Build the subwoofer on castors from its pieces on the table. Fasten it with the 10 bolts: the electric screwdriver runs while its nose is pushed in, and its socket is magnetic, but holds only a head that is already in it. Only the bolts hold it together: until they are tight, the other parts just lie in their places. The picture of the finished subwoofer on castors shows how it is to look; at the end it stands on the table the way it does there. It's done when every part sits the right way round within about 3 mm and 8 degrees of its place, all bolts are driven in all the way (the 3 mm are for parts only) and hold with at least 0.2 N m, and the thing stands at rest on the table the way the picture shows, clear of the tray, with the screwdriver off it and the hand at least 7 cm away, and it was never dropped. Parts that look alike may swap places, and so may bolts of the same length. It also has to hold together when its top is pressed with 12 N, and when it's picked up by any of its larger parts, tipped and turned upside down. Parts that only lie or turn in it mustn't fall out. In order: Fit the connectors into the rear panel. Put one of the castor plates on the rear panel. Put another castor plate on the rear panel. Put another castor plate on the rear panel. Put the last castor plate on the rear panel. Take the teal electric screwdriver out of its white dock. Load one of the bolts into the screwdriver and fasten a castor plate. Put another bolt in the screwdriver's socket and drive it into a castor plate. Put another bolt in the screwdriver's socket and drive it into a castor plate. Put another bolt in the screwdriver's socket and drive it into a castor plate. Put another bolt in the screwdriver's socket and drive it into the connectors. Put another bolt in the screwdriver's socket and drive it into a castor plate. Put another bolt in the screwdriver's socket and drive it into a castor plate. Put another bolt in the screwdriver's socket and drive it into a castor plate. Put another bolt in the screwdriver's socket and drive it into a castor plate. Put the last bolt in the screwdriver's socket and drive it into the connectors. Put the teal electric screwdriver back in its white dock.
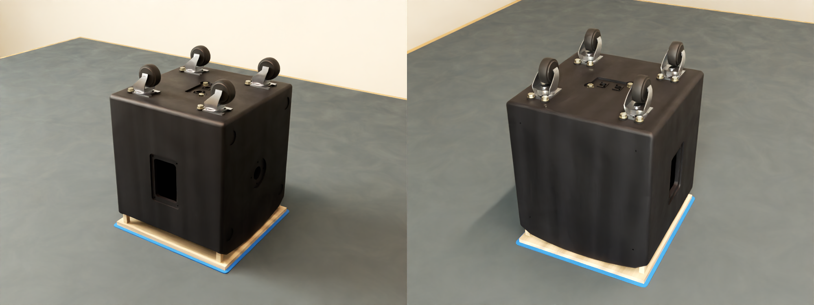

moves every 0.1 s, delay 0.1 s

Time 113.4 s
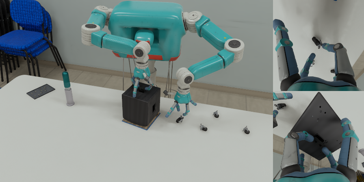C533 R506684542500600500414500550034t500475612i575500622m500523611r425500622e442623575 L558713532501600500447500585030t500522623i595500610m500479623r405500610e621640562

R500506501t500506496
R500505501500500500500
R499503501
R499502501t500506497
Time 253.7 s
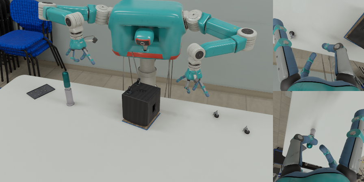C533 R426655566500600499443499418011t500488611i597500608m500513611r404500608e377606620 L577692545501600500425501433001t500512617i595500610m500498614r406500610e640629576

L541525504500505500500t500484491i493500505m500521485r505500504
L542525503500506500500t500510508i503500497m500479512r497500498
L542526503500506500500
L541525503500505500500
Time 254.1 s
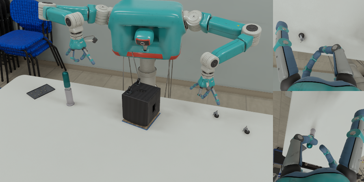C533 R426655566500600499443499418011t500488611i597500608m500513611r404500608e377606620 L593702546500600500421501439013t500516622i594500610m500490620r405500610e649628587

L538523503500504500500
L529517502499503500500t500501500
L519510500499502500500m500498500
L509504500
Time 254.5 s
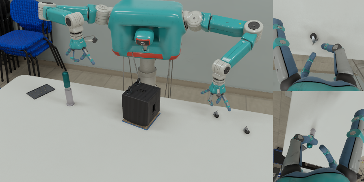C533 R426655566500600499443499418011t500488611i597500608m500513611r404500608e377606620 L606710547500600500418500443025t500520623i596500608m500481623r404500609e653627593

hold
hold
hold
hold
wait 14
